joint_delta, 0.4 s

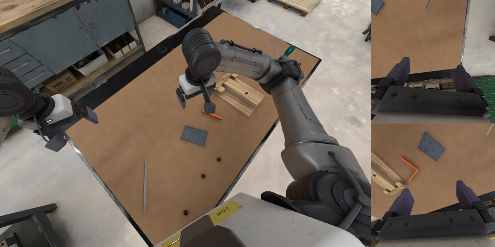R joints 72 40 -57 124 90 -115 80, 416 -168 365, 0 0 -100, 0 100 0, 94. L joints 76 42 -57 111 88 -115 65, 482 212 387, 0 0 -100, 0 100 0, 94. Torso joints 380. Base. Head -27 69. Camera 210 -25 743, 32 -16 -93, -45 -89 0

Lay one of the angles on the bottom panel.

R500501500500499500499500 L500498499499500500500500 B447480623
